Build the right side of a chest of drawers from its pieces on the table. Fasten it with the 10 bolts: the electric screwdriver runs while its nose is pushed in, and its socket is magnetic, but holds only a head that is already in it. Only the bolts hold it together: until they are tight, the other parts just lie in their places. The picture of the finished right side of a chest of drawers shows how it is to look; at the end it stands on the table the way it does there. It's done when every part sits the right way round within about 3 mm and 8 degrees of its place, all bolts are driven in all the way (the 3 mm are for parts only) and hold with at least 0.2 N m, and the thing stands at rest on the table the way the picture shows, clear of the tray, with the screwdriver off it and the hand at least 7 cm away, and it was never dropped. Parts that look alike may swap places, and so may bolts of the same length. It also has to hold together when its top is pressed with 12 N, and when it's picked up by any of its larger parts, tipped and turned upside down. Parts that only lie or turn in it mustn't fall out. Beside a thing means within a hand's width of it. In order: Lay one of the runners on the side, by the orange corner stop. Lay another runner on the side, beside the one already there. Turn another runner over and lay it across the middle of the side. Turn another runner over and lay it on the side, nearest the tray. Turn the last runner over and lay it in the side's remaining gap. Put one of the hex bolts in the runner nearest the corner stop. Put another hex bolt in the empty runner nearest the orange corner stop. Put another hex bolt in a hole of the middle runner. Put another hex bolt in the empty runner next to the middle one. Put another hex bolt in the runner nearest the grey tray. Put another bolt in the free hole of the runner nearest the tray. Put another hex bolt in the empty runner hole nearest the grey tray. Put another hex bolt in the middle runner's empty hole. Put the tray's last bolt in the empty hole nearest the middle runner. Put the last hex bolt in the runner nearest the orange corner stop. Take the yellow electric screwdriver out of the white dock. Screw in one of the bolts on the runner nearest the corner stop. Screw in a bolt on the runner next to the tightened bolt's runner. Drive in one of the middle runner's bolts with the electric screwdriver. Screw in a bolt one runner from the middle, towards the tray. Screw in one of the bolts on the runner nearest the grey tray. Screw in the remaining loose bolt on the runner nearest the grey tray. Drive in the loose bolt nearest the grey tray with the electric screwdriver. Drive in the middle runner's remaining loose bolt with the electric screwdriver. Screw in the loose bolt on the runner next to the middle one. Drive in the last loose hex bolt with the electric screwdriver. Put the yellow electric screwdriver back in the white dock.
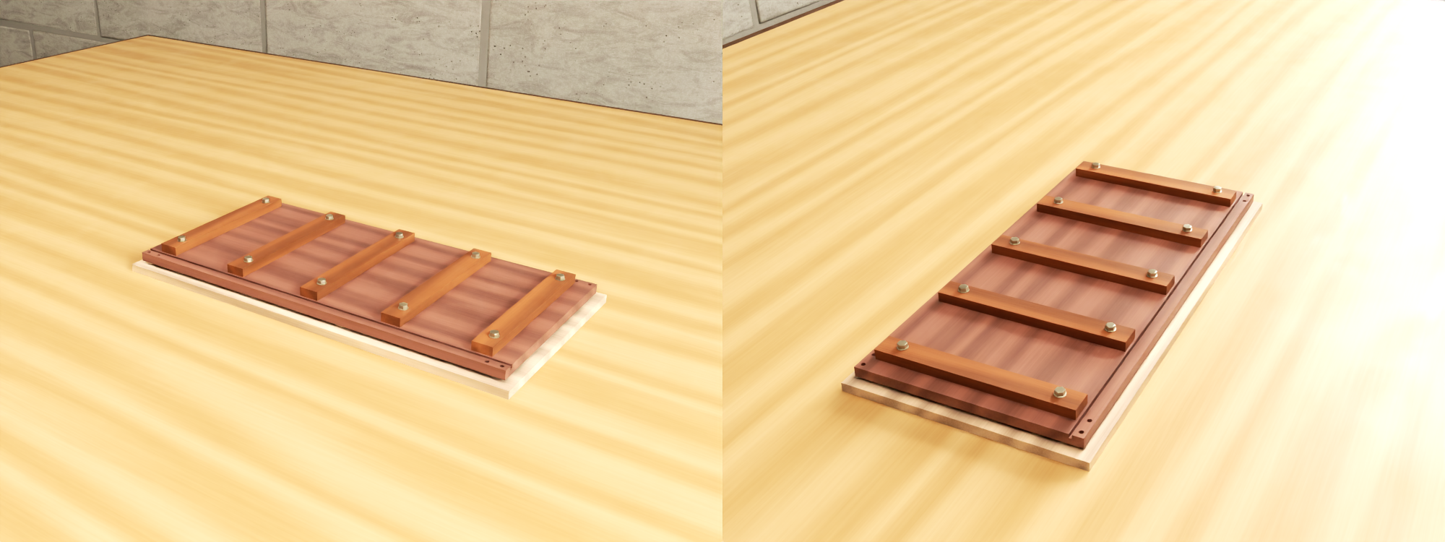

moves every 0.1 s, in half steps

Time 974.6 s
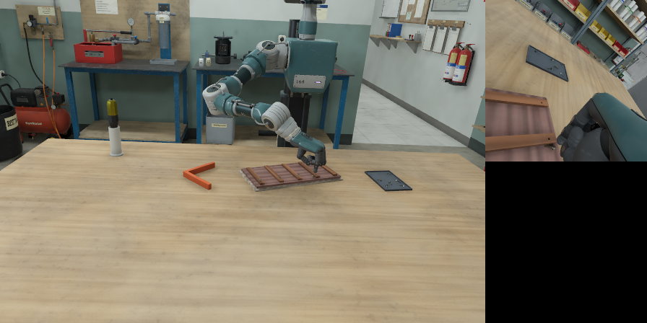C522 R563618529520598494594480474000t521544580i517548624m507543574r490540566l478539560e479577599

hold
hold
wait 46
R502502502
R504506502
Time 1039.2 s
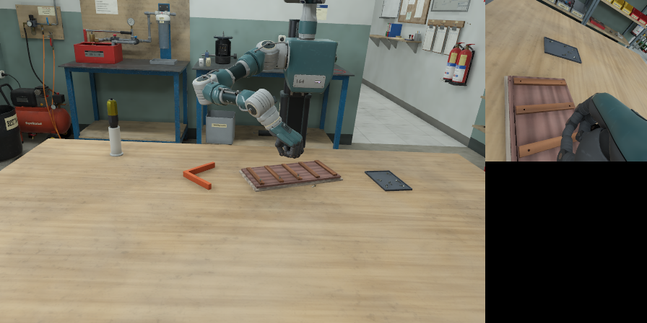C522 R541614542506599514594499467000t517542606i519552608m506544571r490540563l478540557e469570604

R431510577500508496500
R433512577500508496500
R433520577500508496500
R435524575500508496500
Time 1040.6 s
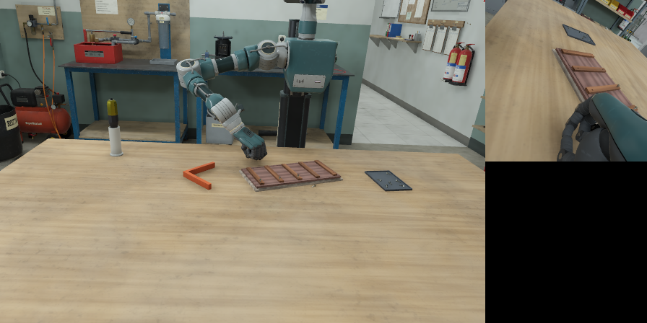C522 R516628569512599512590495457000t517542606i519552608m506544571r490540563l478540557e448561638

R502502502
R502506502
R502508502
R502508502
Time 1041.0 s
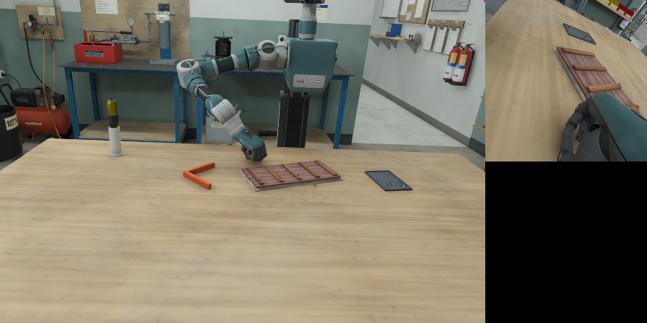C522 R516629569512599512590495457000t517542606i519552608m506544571r490540563l478540557e448562638

R502508500
R502508502
R502508502
R502498502
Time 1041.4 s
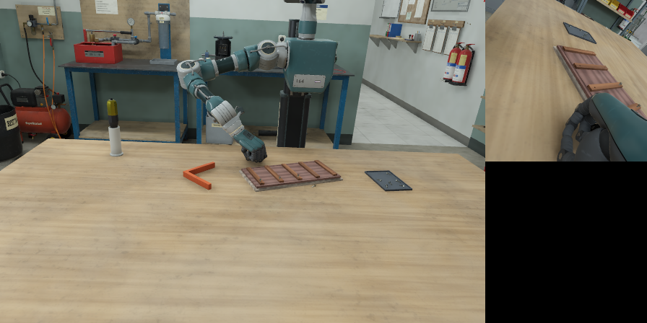C522 R516630569512599512590494457000t517542606i519552608m506544571r490540563l478540557e448562638

hold
hold
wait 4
R500500502t501499500i500500499m500500501r500500501
Rt500496501i499503500m500500502r500500502l500500501
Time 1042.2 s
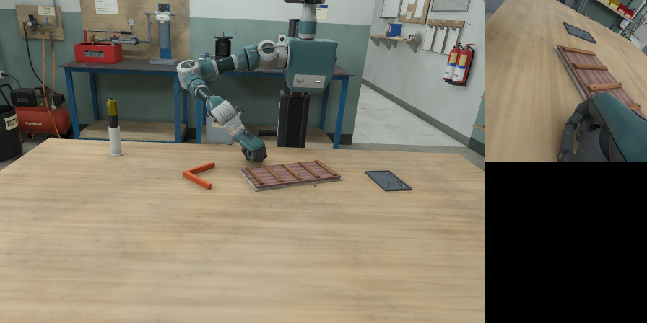C522 R516630569512599512590495457000t517542606i519552608m506544571r490540563l478540557e448562638

Rt500495501i499506500m500500502r500500502l500499502
Rt500495501m500500502r500500502
Rt500495501
hold
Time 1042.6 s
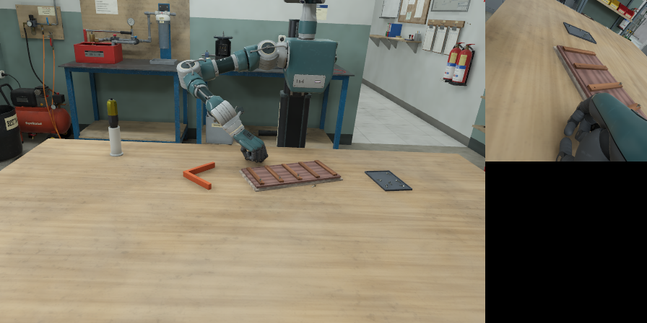C522 R516630569511599512590495457000t518537606i518557608m506544574r490540566l478539559e448562638

Rt500496501
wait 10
Rt500499502
hold
hold
hold
hold
hold
hold
hold
Rt499498501
R502496500
R498484496
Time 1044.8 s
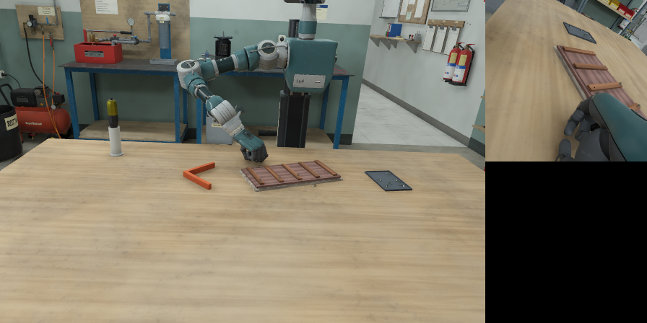C522 R516630569511599512590495457000t517536607i518558608m506544574r490540566l478539559e448562638

R495476490
R493476486500500498500t500501499
R497484488
R500492494
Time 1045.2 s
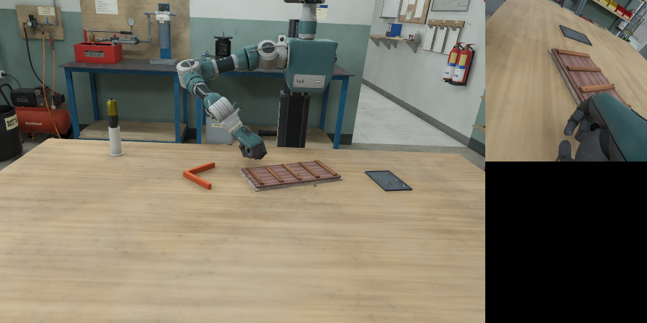C522 R515626566512599512590494457001t517535607i518558608m506544574r490540566l478539559e448562638

hold
hold
hold
hold
hold
hold
hold
hold
hold
hold
hold
R502498502
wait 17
R500500496
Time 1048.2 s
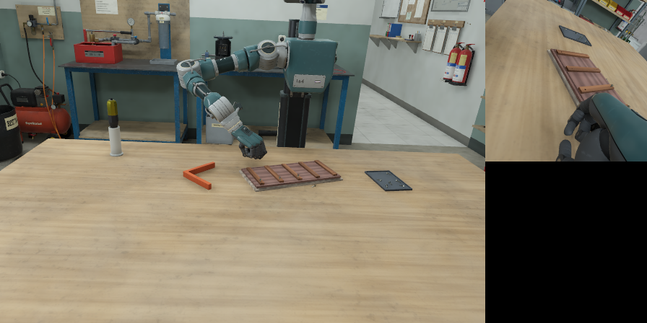C522 R515626566512599512590494457000t517535606i518558608m506544574r490540566l478539559e448562637

R497500492
R497500492
hold
hold
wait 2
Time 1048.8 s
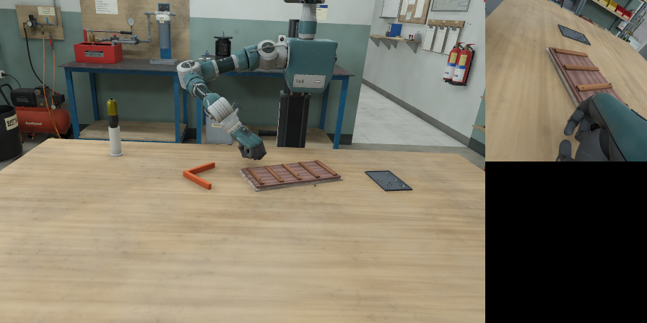C522 R514626564512599512590494457000t517535606i518558608m506544574r490540566l478539559e448562637

hold
hold
hold
hold
hold
hold
R502498502
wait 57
R506490502498502500500
R518474499498506500500
R540458495500514500500
